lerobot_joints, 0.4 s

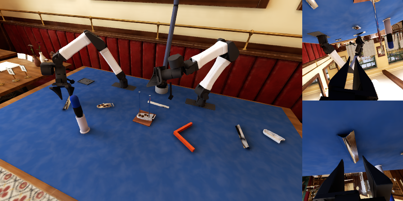R joints -43 26 94 51 56 -73, 395 -533 33, 47 32 -82, -55 84 1, 54. L joints 51 -25 142 -6 62 -37, 243 -17 166, 15 -93 -33, 91 0 42, 15. Camera 900 226 560, -77 -26 -58, -35 94 4
{"right_j1.pos": -43.1, "right_j2.pos": 26.2, "right_j3.pos": 93.8, "right_j4.pos": 51.1, "right_j5.pos": 56.4, "right_j6.pos": -73.5, "right_grip.pos": 72, "left_j1.pos": 50.8, "left_j2.pos": -24.7, "left_j3.pos": 141.9, "left_j4.pos": -5.5, "left_j5.pos": 61.6, "left_j6.pos": -36.8, "left_grip.pos": 20}

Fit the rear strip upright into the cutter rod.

{"right_j1.pos": -43.1, "right_j2.pos": 26.2, "right_j3.pos": 93.8, "right_j4.pos": 51.1, "right_j5.pos": 56.4, "right_j6.pos": -73.5, "right_grip.pos": 72, "left_j1.pos": 48.0, "left_j2.pos": -29.4, "left_j3.pos": 145.9, "left_j4.pos": -11.2, "left_j5.pos": 47.9, "left_j6.pos": -52.2, "left_grip.pos": 20}
